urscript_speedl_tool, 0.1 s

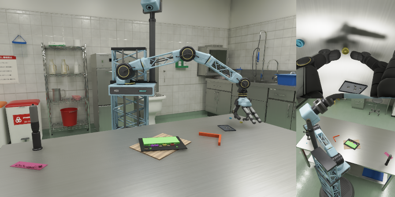R 706 421 1440, 3 100 -5, 44 -5 -90, 22, tips 0 -24 158, 30 125 157, 0 21 160, -30 124 157. Base. Camera 444, 0 17 98, 100 0 0

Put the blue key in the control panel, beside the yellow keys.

speedl(in_tool([-0.014, 0.001, 0.031, 0.00, 0.00, 0.00]), a=5)
rq_move(218)
set_thumb([0.000, 0.000, 0.000])
set_index([0.000, 0.000, 0.000])
set_middle([0.000, 0.000, 0.000])
set_ring([0.000, 0.000, 0.000])
set_base([0.000, 0.000, 0.00])
